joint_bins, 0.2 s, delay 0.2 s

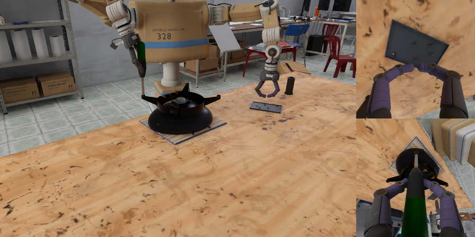R joints 134 46 -123 109 -56 27 4, 423 -241 250, 16 33 -93, -90 43 0, 25, tips 0 -21 145, 0 21 146. L joints 105 39 -130 83 -59 14 -152, 440 375 48, 0 0 -100, -28 -96 0, 6, tips 0 12 130, 0 -11 130. Torso joints 458. Base. Camera 1518 -424 542, -86 26 -43, 30 96 0

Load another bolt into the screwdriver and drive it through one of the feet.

127 128 128 128 129 127 128 20 128 128 128 128 128 128 128 128 128 128 128 128 128 11 128 128 128 128 128 128 128 128 128 128
